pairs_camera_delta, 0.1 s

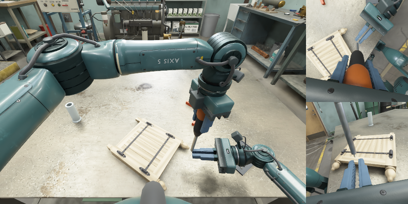R 158 192 522, -96 6 28, 18 -65 74, 8. L 138 60 409, 1 75 66, 26 64 -73, 37. Base. Head 0 41. Camera 587, 0 -75 -66

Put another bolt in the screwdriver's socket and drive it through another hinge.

R: position x=+24 y=-3 z=-6 rotation rx=-1.0 ry=+1.4 rz=-1.2 grip=+1 | L: position x=-27 y=-3 z=+1 rotation rx=+0.0 ry=+0.0 rz=+0.0 grip=-10
